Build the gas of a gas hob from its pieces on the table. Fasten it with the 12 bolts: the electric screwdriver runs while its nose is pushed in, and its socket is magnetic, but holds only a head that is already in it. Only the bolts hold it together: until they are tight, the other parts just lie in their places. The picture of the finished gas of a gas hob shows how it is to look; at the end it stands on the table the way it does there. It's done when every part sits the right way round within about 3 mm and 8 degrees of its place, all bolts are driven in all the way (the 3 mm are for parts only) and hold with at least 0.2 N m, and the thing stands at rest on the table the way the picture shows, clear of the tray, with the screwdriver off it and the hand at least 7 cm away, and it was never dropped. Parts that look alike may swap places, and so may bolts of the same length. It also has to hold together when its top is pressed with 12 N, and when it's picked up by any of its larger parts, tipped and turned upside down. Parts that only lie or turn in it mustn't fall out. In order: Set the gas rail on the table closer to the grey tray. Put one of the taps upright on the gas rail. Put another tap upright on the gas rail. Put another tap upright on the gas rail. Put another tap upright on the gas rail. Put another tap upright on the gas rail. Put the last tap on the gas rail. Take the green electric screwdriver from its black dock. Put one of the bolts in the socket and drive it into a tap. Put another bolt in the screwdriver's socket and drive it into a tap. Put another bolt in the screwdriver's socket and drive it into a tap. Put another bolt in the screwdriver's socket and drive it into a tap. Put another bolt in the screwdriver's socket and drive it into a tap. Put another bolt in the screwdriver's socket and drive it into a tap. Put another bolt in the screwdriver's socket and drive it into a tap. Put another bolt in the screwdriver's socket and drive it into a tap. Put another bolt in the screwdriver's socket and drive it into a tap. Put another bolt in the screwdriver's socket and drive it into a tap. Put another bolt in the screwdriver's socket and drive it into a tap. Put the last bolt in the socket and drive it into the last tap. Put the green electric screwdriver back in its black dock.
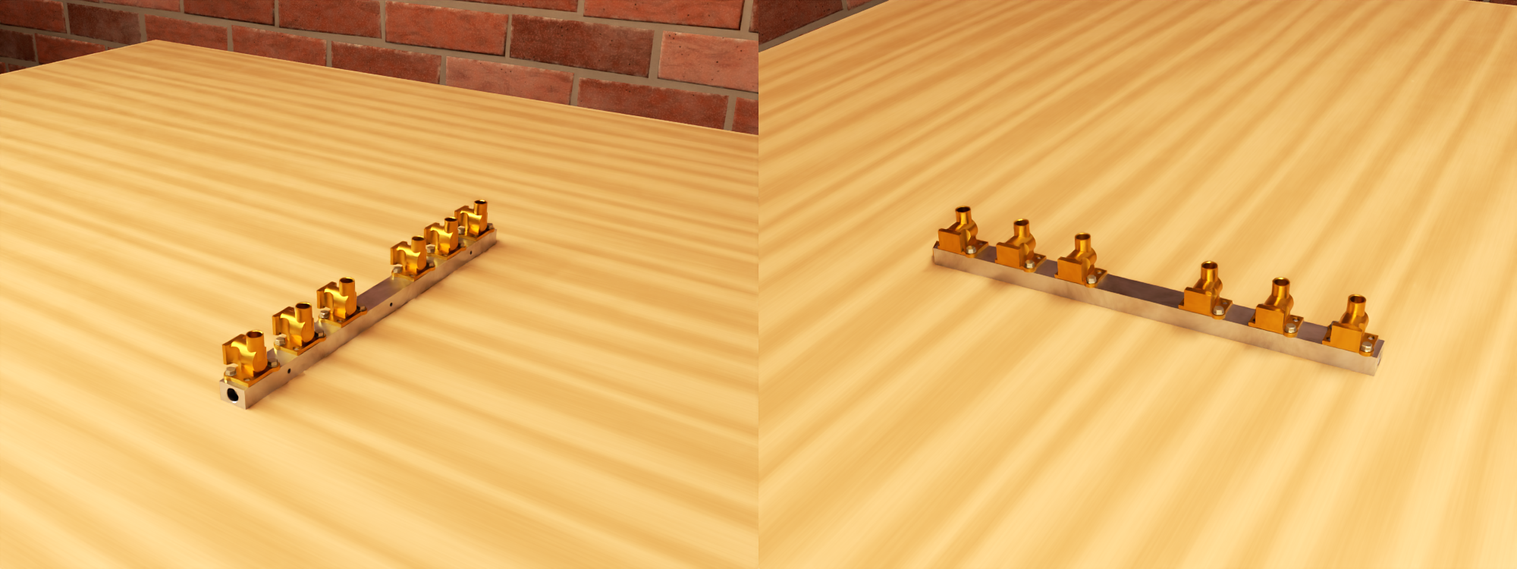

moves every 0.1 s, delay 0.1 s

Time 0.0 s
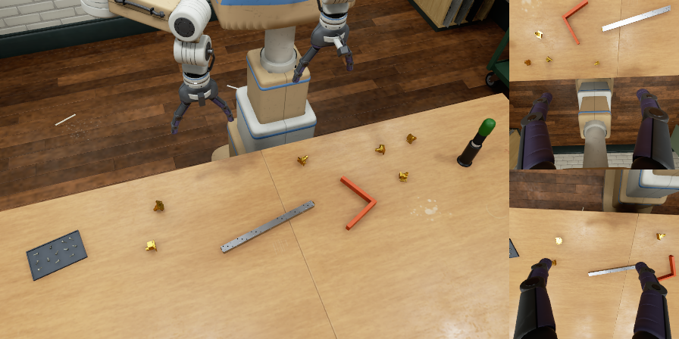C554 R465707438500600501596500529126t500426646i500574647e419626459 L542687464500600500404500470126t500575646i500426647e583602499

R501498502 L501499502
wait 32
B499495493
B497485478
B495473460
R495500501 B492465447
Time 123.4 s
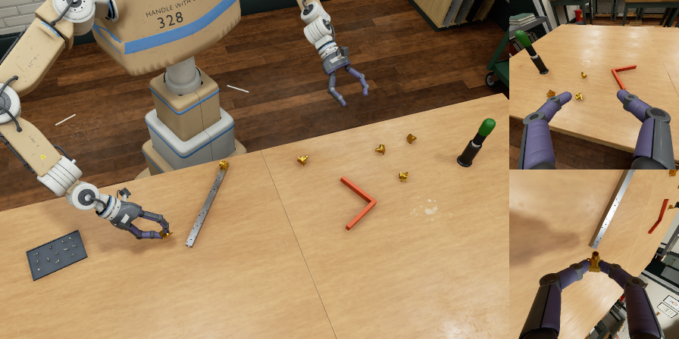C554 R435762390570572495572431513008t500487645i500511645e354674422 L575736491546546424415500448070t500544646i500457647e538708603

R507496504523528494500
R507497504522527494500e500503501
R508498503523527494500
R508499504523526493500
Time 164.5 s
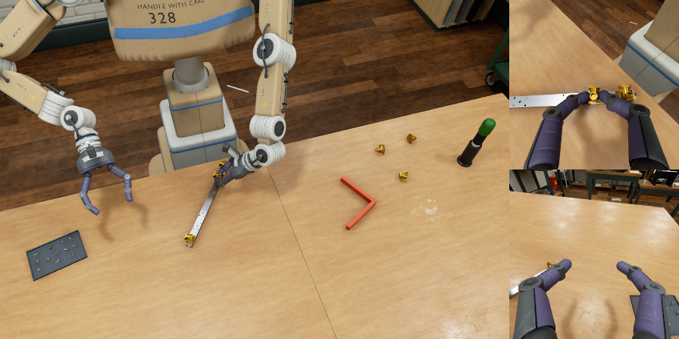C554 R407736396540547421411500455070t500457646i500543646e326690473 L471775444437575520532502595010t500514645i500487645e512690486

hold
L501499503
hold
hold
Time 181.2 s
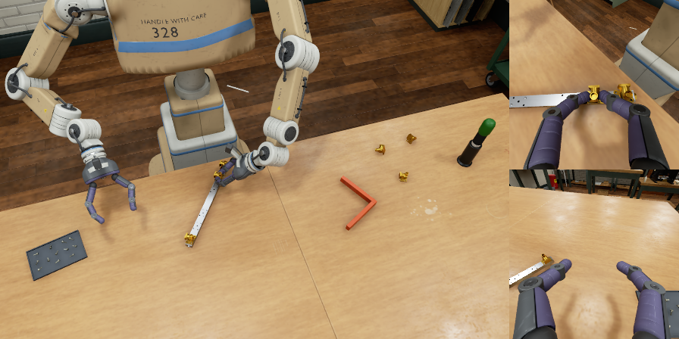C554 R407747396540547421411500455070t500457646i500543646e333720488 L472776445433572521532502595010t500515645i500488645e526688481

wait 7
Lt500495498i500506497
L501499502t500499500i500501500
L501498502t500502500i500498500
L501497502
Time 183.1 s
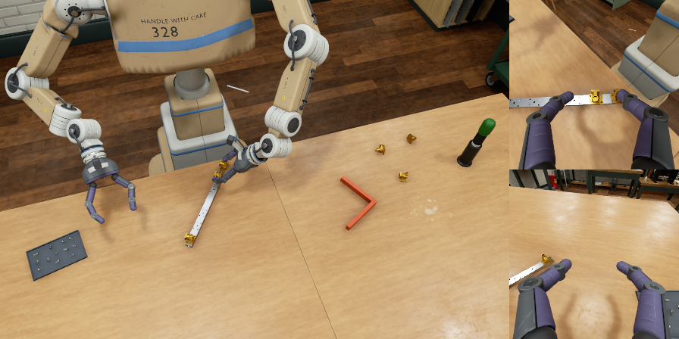C554 R407747396540547421411500455070t500457646i500543646e333719488 L473765444433572520532503595077t500549647i500455648e532679481

L501496501
hold
Li500499500
hold
hold
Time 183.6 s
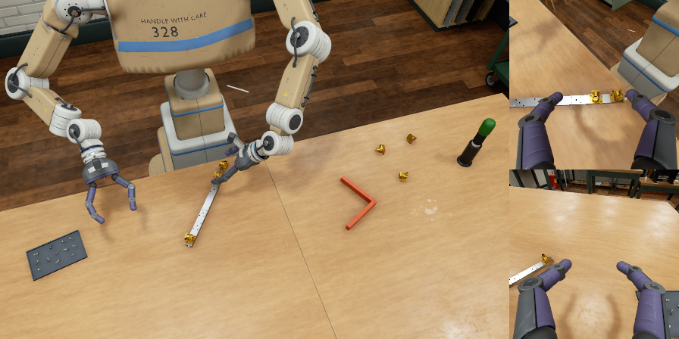C554 R407747396540547421411500455070t500457646i500543646e333719488 L474763444433572521532503595099t500558646i500443647e533677481

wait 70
B500507500
B500520500
B500535500
B500547499
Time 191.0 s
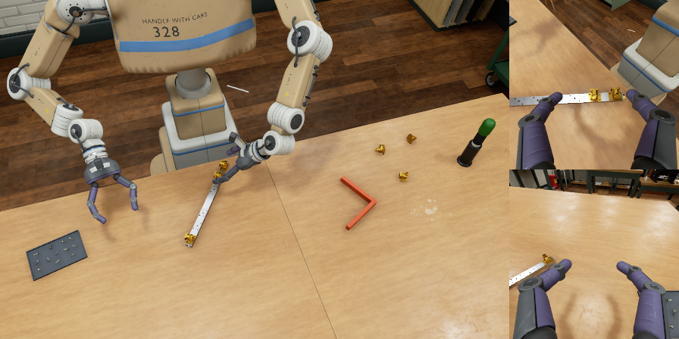C554 R409748397540547421411501455070t500457646i500543646e336719489 L476763445434572521532502595099t500558646i500442647e536677482

B501555499
B501561499
B501560500
R498499501 B500556500
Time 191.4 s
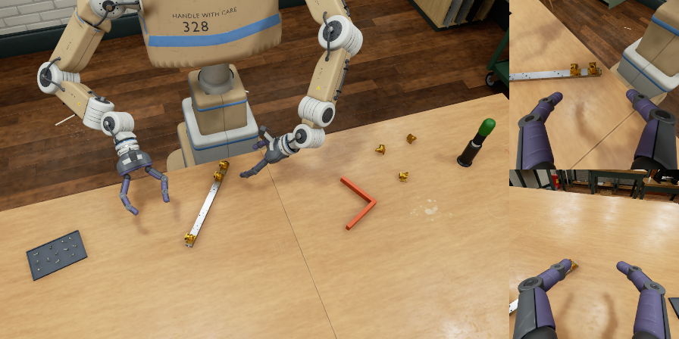C554 R431747403540547421411500455070t500457646i500543646e357720495 L498763451433572521532503595099t500558646i500442647e557677488

B500546500
B500533500
B500518500
hold
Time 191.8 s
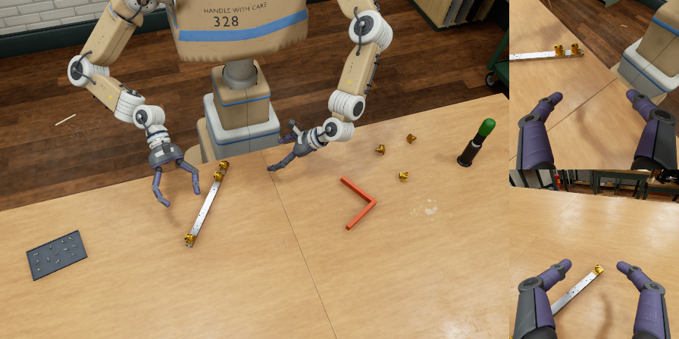C554 R450747409539547421411500455070t500457646i500543646e375719500 L517763456433571521532503595099t500558646i500442647e575677493

hold
hold
hold
hold
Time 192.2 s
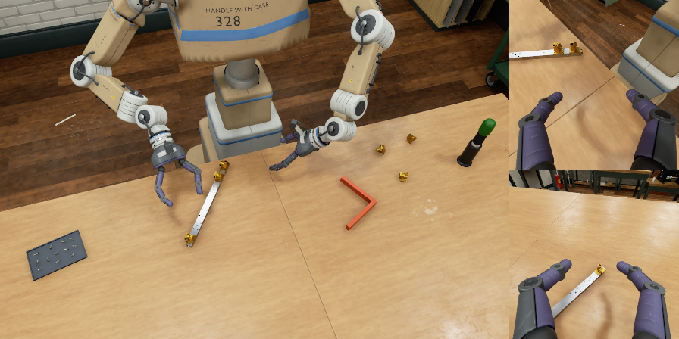C554 R450747409540547421411500455070t500457646i500543646e377719501 L517763456434572521532502595099t500558646i500442647e577677493

hold
hold
hold
hold
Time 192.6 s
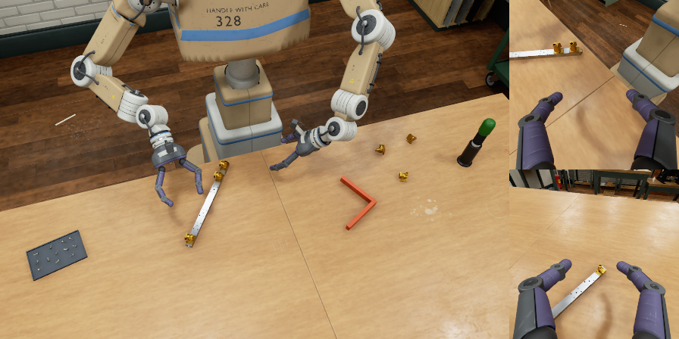C554 R450747409540547421411500455070t500457646i500543646e377719501 L518763456433572521532502595099t500558646i500442647e577677493

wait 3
L502499502
L508499503500498499500
L517499505500496498500
L530499507500492498500e527498510
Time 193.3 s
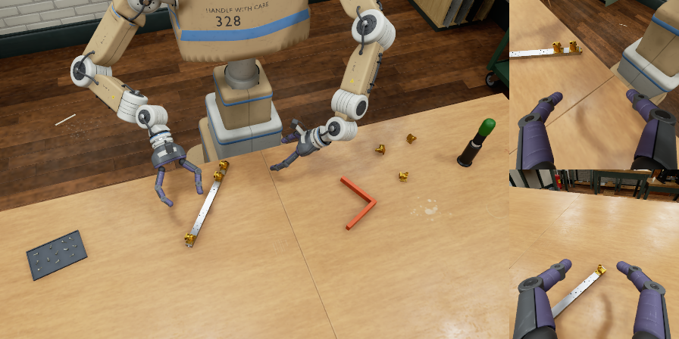C554 R450747409540547421411500455070t500457646i500543646e377719501 L519763457434572520532502595099t500558646i500442647e578677493

L541499509501490497500t500507500i500493500
L548500511501489496500t500510501i500486500
L550501512501488495500t500506500i500494500
L550500511501487496500t500510500i500490500e538499524
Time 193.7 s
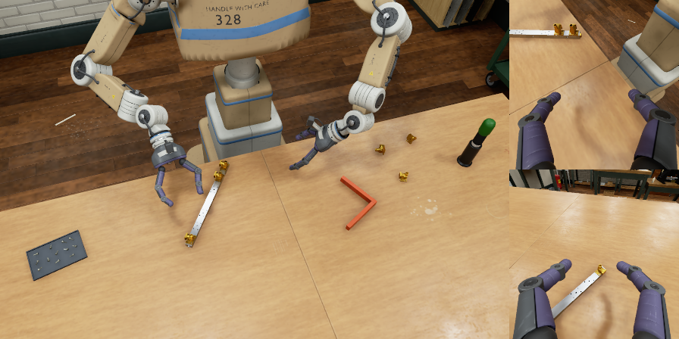C554 R450747409540547421411500455070t500457646i500543646e377719501 L534764459435575512519500598111t500564646i500436647e591674499

L549500511501487497500
L550501512501487497500
L549500511501488497500t500502500
L549501511501488497500
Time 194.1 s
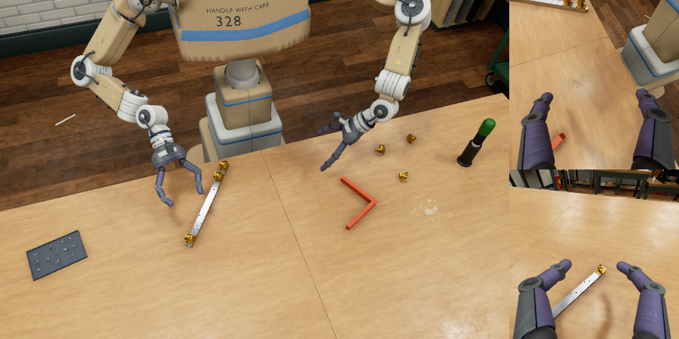C554 R450747409540547421411500455070t500457646i500543646e377719501 L555764463437578501500499600126t500574646i500426647e607673510

L549501510501487497500
L548501510501487498500
L549501511500487498500
L549501511500487498500
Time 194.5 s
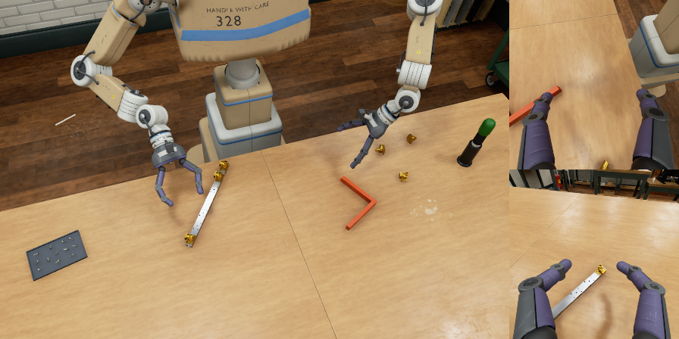C554 R450747409540547421411500455070t500457646i500543646e377719501 L575765466441580491482498598126t500574646i500426647e616673520

L549500511500487498500
L547500510500487499500
L542500510500488499500
L531500508500491499500
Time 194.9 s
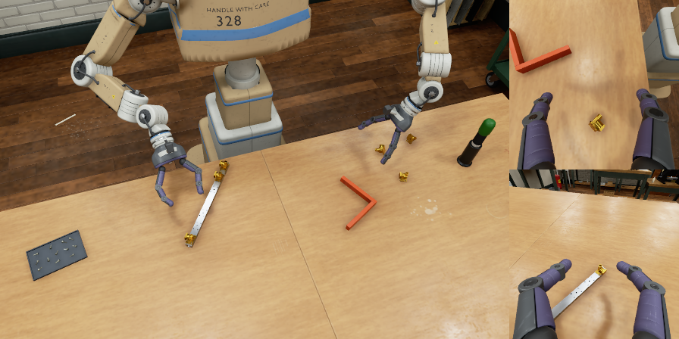C554 R451747409540547421411500455070t500457646i500543646e377719501 L596766470445581480464499593126t500574646i500426647e622673531

L519500506500495499500
L509499503
L502499501500499500500
hold
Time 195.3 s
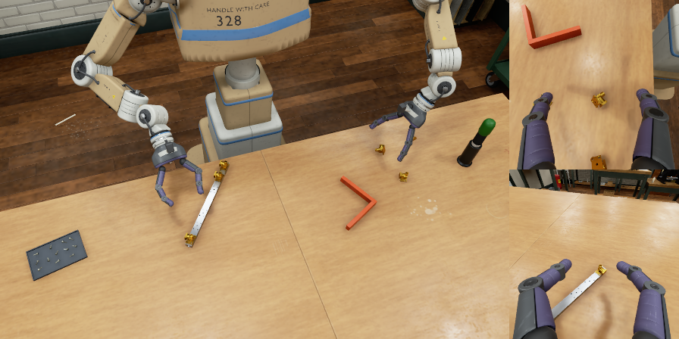C554 R451747409539547421411500455070t500457646i500543646e377719501 L606767472448582475456499590126t500574646i500426647e624674535

hold
L499498501
hold
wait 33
R499496501e506504504 L499496500e499503500
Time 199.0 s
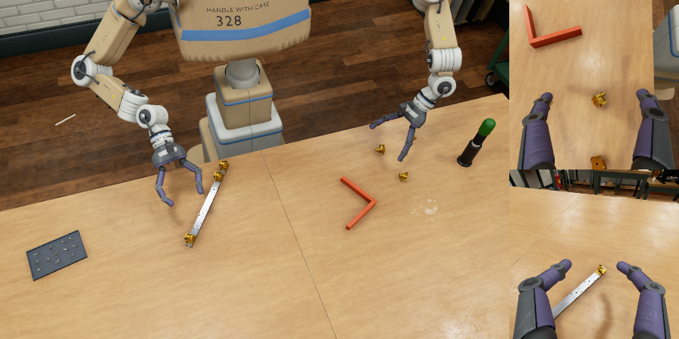C554 R451747409539547421411500455070t500457646i500543646e377719501 L605767472448582475455499589126t500574646i500426647e624674535

R500488501e514506511 L498489500e499505503
R500480501e521503516 L499480501e497503503
R500476501e524498516 L499475502e496499501
R499477501e525496515 L499477502e494498498
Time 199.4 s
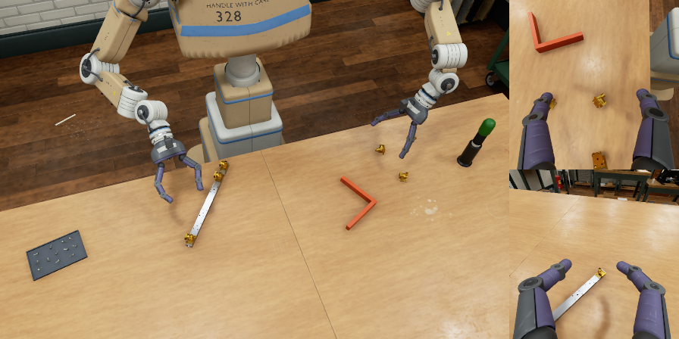C554 R451741409540547421411500455070t500457646i500543646e381721505 L605761472448581474455500589126t500574646i500426647e624675537

R499482501e525499513 L499482501e493501496
R499490500e524505511 L499489500e494506495
L498496501
R499499501 L498498501
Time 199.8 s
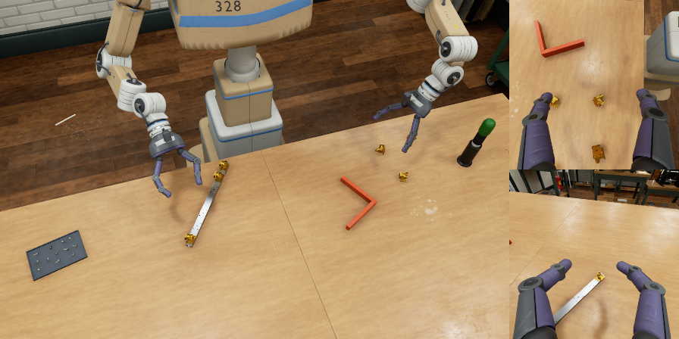C554 R451736409540547421411500455070t500457646i500543646e391720510 L605755472448581474455499589126t500574646i500426647e622675537

Re504502500
hold
hold
hold
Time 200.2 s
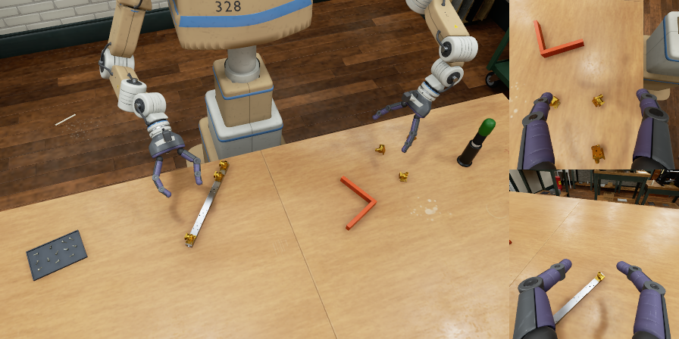C554 R451736409540547421411500455070t500457646i500543646e393721511 L605755472448582475455499589126t500574646i500426647e622676537

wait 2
L498498501
L494499504502502497500
L489501508506505493500t500496500i500505500
L482504513510510487500t500488500i500512500
L476507518514515482500t500488500
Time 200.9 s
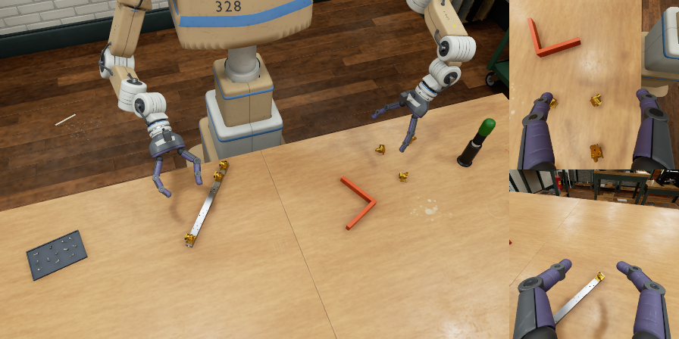C554 R451736409539547421411500455070t500457646i500543646e393721511 L604756474451585479458498591126t500574646i500427647e622675536

L477508521515518477500t500490499i500510499e490489473
L481509522513519474500t500493499i500510499e487483468
L489509519509520472500t500495500i500510500e484482466
L494510515506521472500t500495500i500511500e479484462
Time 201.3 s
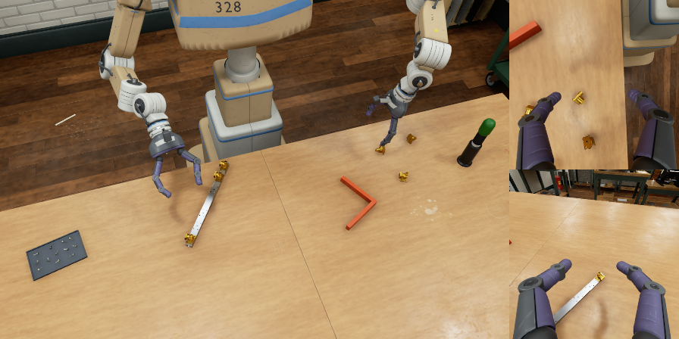C554 R451736409539547421411500455070t500457646i500543646e393721511 L596760482477597505478490597101t500560646i500442647e619671527

L500511509503522472500t500494500i500512500e475488462
L503510503500523472500t500493500i500511500e470491463
L504510497497524473500t500492500i500512500e466497465
L503511492494524475500t500492500i500512500
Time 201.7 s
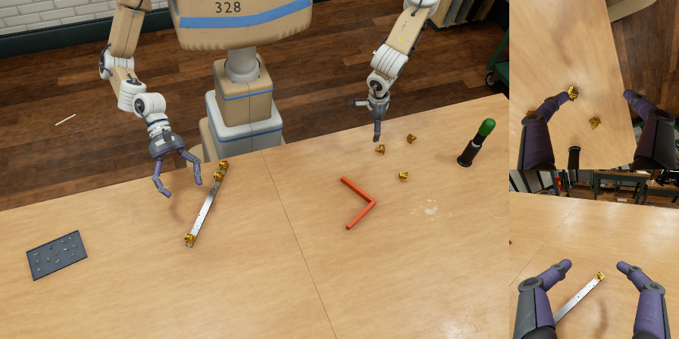C554 R450736409539547421411500455070t500457646i500543646e393722511 L597765486519598509505490599081t500553646i500455647e609666513

L502511488492524477500t500492500i500512500
L500510486491523480500t500492500i500506500
L499508487492519485500t500492500i500505500
L499506491494513490500t500489500i500504500
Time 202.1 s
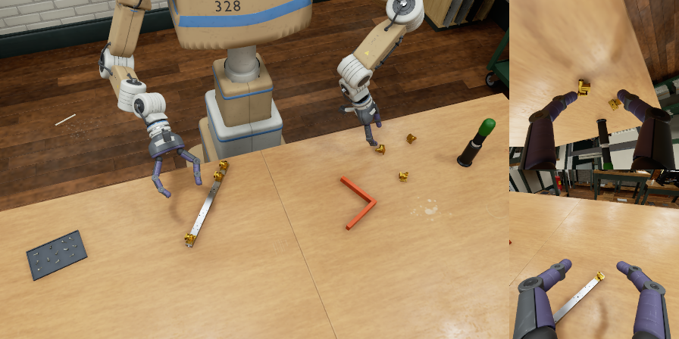C554 R450736409540547421411500455070t500457646i500543646e393721511 L598769480549586488535493593059t500543646i500467647e597670504

L499503496497507495500t500496500i500502499
L500501500499503498500t500497500i500508499
L500499501t500494499i500513497
Lt500489498i500518496
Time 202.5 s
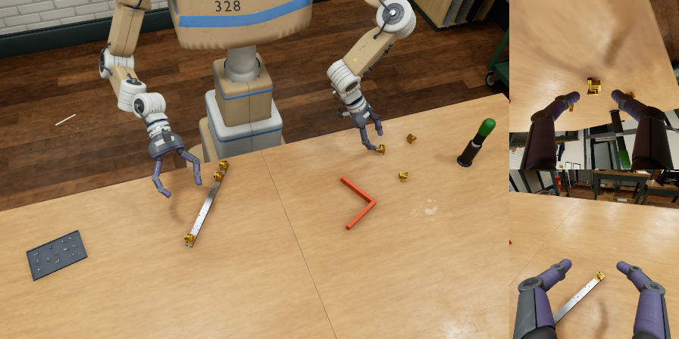C554 R450736409540547421411500455070t500457646i500543646e393721511 L598771477554581477546494589048t500535646i500471646e593674502

Lt500489498i500513496
Lt500500501i500491502
hold
hold
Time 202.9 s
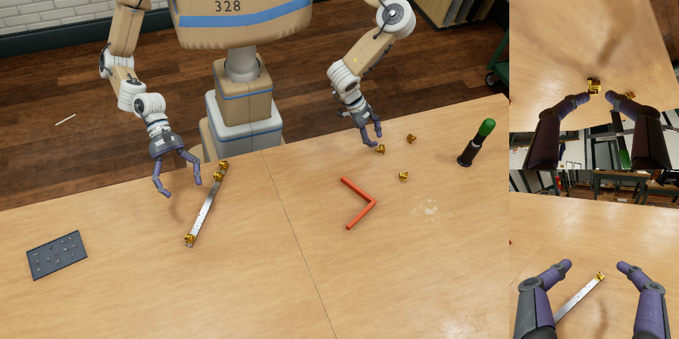C554 R450736409540547421411500455070t500457646i500543646e393721511 L598771477554581477546494588023t500525644i500485643e593674502

hold
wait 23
L500499501
L502501501
L504504501
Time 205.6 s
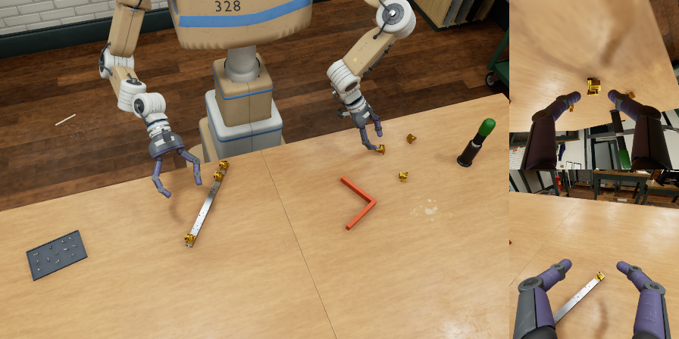C554 R450736409540547421411500455070t500457646i500543646e393721511 L598771477554581477546494588041t500530646i500472646e593674502

L505506500500501500500
L506507499
L507508498
L507509498499501500500e507509507
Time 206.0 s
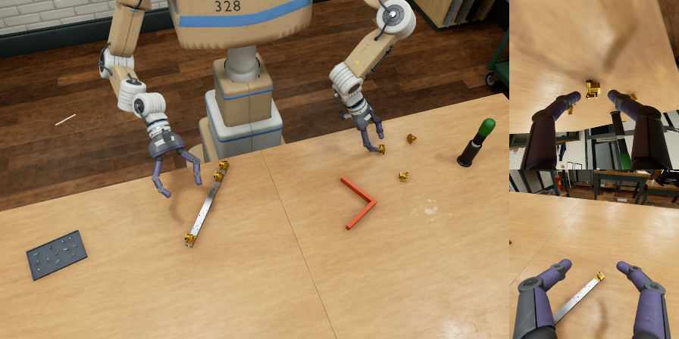C554 R450736409540547421411500455070t500457646i500543646e393721511 L600774476554581477547494588041t500530646i500472646e593675503

L506508499
L505505500e506507507
L503503500
L502502500e504505505
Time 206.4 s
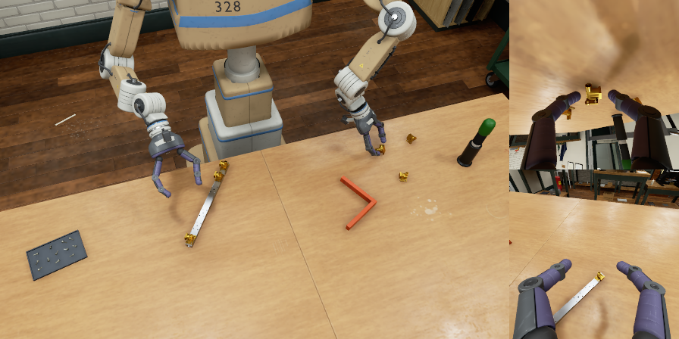C554 R450736409540547421411500455070t500457646i500543646e393721511 L603777475554581476548494588041t500530646i500472646e595678505

hold
hold
hold
L500499501
hold
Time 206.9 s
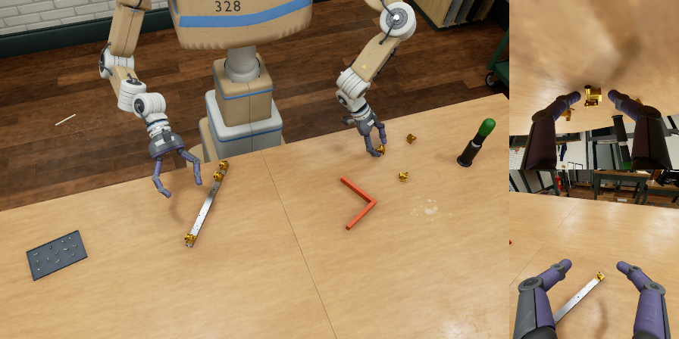C554 R450736409540547421411500455070t500457646i500543646e393721511 L603778475554581476548494588041t500530646i500472646e596679507

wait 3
Lt500495500i500505500
hold
Lt500495500
Lt500498499
Lt500494498i500508498
Lt500491497i500513496
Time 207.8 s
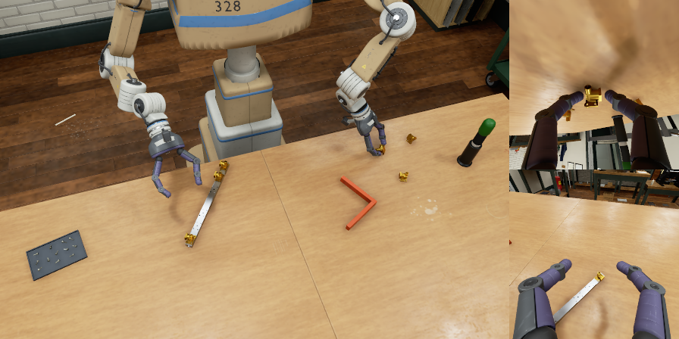C554 R450736409540547421411500455070t500457646i500543646e393721511 L603778475554581476548494588031t500524646i500476646e596680507

Lt500492498
Lt500492498i500511496
hold
Lt500492498i500512497
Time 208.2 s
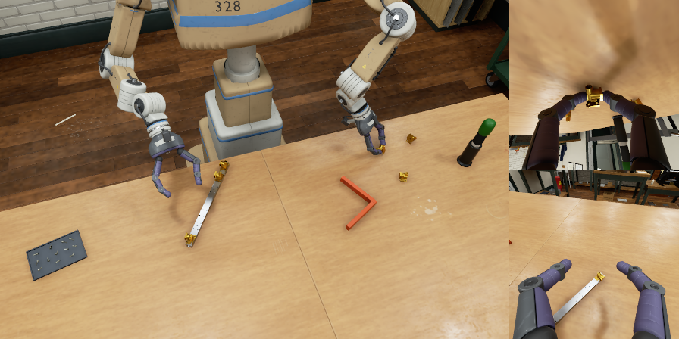C554 R450736409540547421411500455070t500457646i500543646e393721511 L603778475554581476548494588020t500519644i500482645e596680507

hold
Lt500492498i500512496
Lt500491498i500513496
Lt500491497
hold
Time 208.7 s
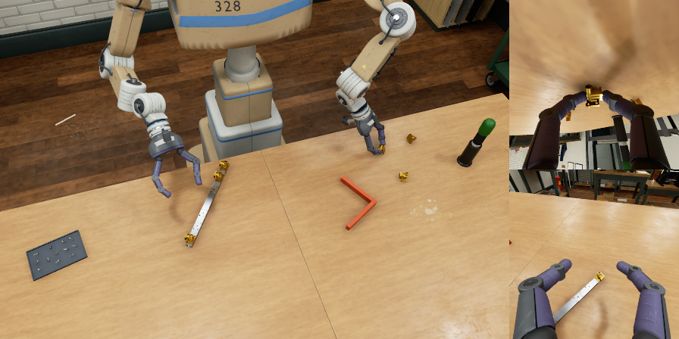C554 R450736409540547421411500455070t500457646i500543646e393721511 L603778475554581476548494588019t500518645i500483645e596680507

Lt500491497i500514495
hold
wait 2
L500496501
L499493500500500501500
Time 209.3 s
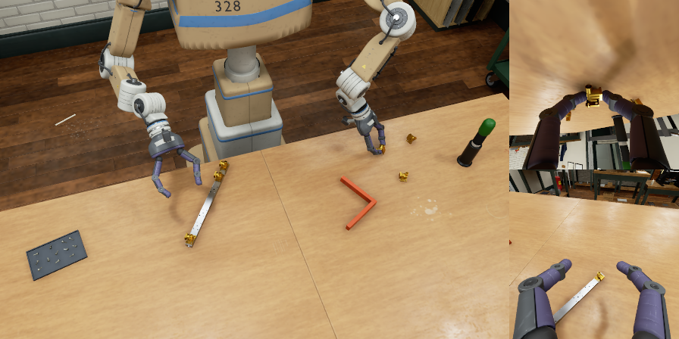C554 R450736409540547421411500455070t500457646i500543646e393721511 L603778475554581476548494588019t500518645i500483646e596679507

L492489498498498503500
L484485496494496507500
L471483491490494512500
L462484488487492515500
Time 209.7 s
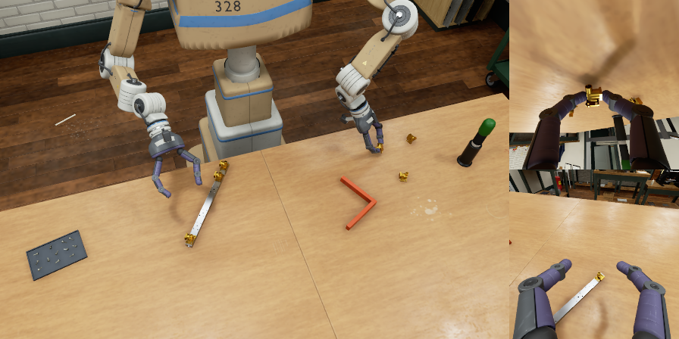C554 R450736409540547421411500455070t500457646i500543646e393721511 L600774474551582474545500589019t500518645i500483646e598677507

L455484485485491518500e503495500
L452485485485490520500
L450485484485489522500
L451487484485489522500e501503502
